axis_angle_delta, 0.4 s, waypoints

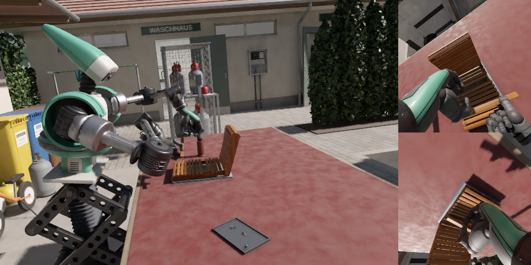R 422 10 134, 95 -11 -28, -24 29 -93, 0, tips 18 36 106, 19 53 108, 6 45 63, -10 43 56, -22 42 51. L 463 76 181, -23 -13 -96, -97 2 23, 13, tips 18 -27 107, 18 -67 108, 6 -43 74, -10 -40 66, -21 -39 59. Base. Camera 358 -1144 481, 12 97 -22, 99 -14 -9

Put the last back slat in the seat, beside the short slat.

right position: 0.1 -0.1 0.0; gripper: 0.0; thumb: 0.1 0.5 -0.2; index: 0.1 -0.4 -0.2; middle: 0.0 0.0 0.0; ring: 0.0 0.0 0.0; little: 0.0 0.0 0.0
left position: -3.9 -0.4 -2.4; rotation: -0.89 -0.16 -0.43 3.1; gripper: 1.3; thumb: 0.0 0.0 0.0; middle: 0.1 0.0 -0.1; ring: 0.0 0.0 0.0; little: 0.0 0.0 0.0
base: 0.0 0.0 0.0
